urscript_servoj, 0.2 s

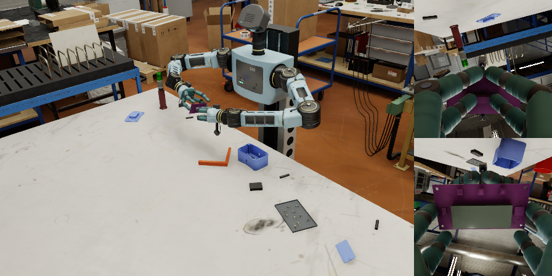R joints 77 57 -79 114 -35 38 10, 437 -2 211, 0 97 -25, -97 -6 -25, 92, tips 19 -55 131, 19 53 131, -19 45 133, -19 -46 133. L joints 73 62 -85 116 -24 29 -7, 446 18 174, 12 -98 -18, 96 7 26, 1, tips 19 10 129, 19 -8 128, -19 -14 130, -19 15 130. Torso joints 561. Base. Camera 1310 1264 929, -50 -70 -51, -79 61 -6
servoj([1.3486, 0.9953, -1.3830, 1.9825, -0.6087, 0.6638, 0.1681]) # right
rq_move(46) # right
set_thumb([0.019, -0.055, 0.131]) # right
set_index([0.019, 0.053, 0.131]) # right
set_middle([-0.019, 0.045, 0.133]) # right
set_ring([-0.019, -0.046, 0.133]) # right
servoj([1.2807, 1.0749, -1.4787, 2.0222, -0.4118, 0.5067, -0.1178]) # left
rq_move(252) # left
set_thumb([0.019, 0.010, 0.129]) # left
set_index([0.019, -0.008, 0.128]) # left
set_middle([-0.019, -0.014, 0.130]) # left
set_ring([-0.019, 0.015, 0.130]) # left
set_torso([0.561])
set_base([0.000, 0.000, 0.0000])

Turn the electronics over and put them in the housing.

servoj([1.3480, 0.9954, -1.3826, 1.9827, -0.6077, 0.6641, 0.1675]) # right
rq_move(48) # right
set_thumb([0.019, -0.056, 0.131]) # right
set_middle([-0.019, 0.046, 0.133]) # right
set_middle([-0.019, -0.007, 0.128]) # left
set_ring([-0.019, 0.008, 0.128]) # left
set_base([0.000, 0.000, 0.0001])
